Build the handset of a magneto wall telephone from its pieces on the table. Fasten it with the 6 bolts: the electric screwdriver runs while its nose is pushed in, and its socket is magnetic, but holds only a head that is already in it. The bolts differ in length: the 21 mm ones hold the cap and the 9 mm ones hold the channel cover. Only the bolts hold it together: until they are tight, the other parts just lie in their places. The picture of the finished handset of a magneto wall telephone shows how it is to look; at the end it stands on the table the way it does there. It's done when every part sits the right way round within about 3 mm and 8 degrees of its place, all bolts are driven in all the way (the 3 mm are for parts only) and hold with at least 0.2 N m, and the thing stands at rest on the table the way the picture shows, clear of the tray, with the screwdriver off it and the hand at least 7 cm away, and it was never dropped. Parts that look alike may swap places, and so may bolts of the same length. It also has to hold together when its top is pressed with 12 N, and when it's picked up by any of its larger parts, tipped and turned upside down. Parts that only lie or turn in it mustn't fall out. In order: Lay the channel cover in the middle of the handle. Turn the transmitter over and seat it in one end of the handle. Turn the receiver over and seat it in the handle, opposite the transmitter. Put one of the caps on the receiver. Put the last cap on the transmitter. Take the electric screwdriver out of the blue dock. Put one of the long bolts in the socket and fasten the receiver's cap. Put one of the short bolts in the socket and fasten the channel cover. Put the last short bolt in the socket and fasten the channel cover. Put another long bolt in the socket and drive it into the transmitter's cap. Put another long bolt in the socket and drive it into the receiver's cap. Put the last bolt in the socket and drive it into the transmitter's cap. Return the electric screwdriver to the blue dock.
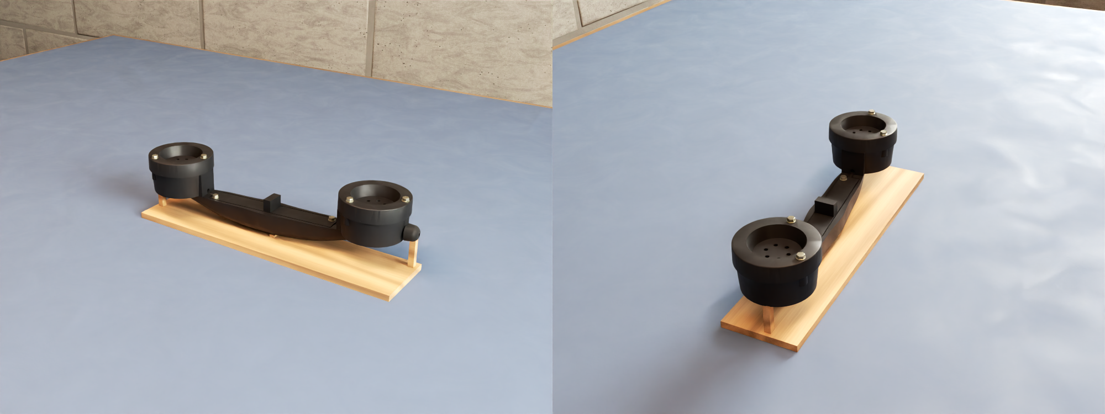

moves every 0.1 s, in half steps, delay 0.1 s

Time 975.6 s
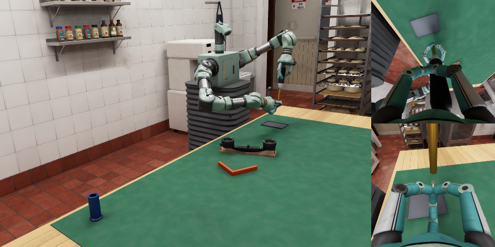C517 R638631752571534561543548423000t500492632i507504632m494504631e526607707 L647590763479595475590508456031t500490636i493482642m459503643e672533848

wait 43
L496498503
L492510499
L489520495
L492520497
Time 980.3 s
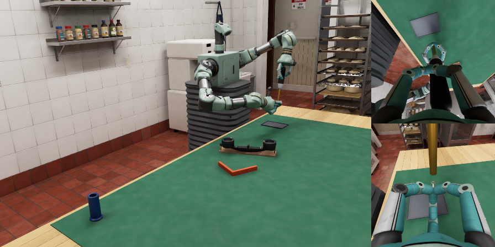C517 R638631752571534561543548423000t500492632i507504632m494504631e526607707 L647591763479595475590508456031t500490636i493482642m459503643e672533848

L496512499
L498504502
L499502504
hold
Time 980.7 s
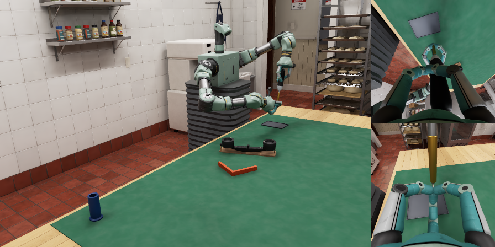C517 R638631752571534561543548423000t500492632i507504632m494504631e526607707 L646593762479595475590508456031t500490636i493482642m459503643e672535846

Rm504498498
hold
hold
hold
